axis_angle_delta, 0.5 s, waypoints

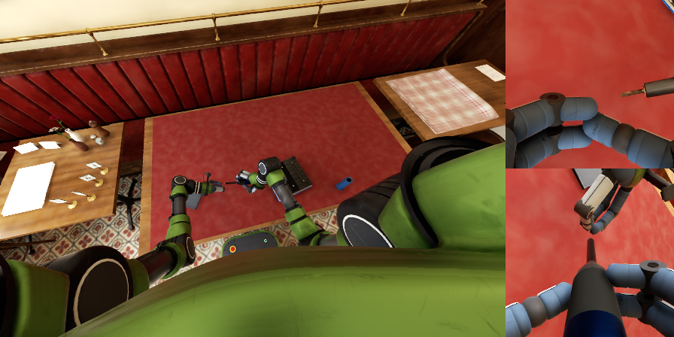R 424 -27 923, 36 68 -64, 62 34 71, 20, tips 0 -18 128, 12 19 130, -12 18 130. L 471 84 823, 27 -59 -76, -64 -70 31, 0, tips 0 4 129, 12 -3 130, -12 -4 131. Base. Camera 95 -14 1737, 43 -10 -90, -23 -97 0

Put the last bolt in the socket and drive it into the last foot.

right position: -1.0 -7.6 0.9; rotation: 0.02 0.12 -0.99 40.8; gripper: 0.5; thumb: 0.0 1.7 -1.0; index: 0.0 -1.5 -0.8; middle: 0.0 -1.3 -0.8
left position: 0.0 0.0 0.0; thumb: 0.0 0.0 0.0; index: 0.0 0.0 0.0; middle: 0.0 0.0 -0.1
base: 0.0 0.0 0.0
